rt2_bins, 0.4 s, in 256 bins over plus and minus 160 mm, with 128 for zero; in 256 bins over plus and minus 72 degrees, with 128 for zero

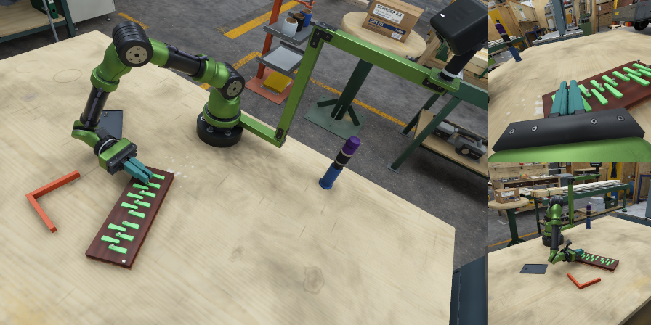R 344 -13 820, -5 98 -18, 100 5 0, 6. Camera 654 378 1460, -62 -24 -74, -53 83 18

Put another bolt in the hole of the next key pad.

0 128 128 125 128 128 128 255
